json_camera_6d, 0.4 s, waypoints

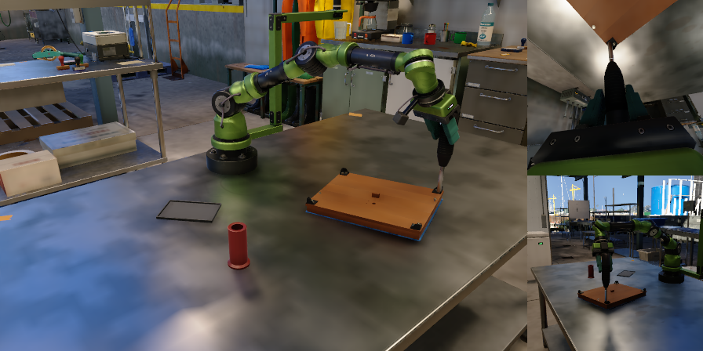R 450 -100 1038, 51 65 57, -49 -33 81, 38. Camera 534, -2 -91 -40
{"arm": {"position": [0.450, -0.100, 1.038], "rotation": [-0.710, 0.688, -0.152, -0.488, -0.325, 0.810], "gripper": 0.038}}

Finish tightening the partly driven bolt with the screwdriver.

{"arm": {"position": [0.448, -0.092, 1.042], "rotation": [-0.718, 0.680, -0.151, -0.489, -0.337, 0.805], "gripper": 0.028}}
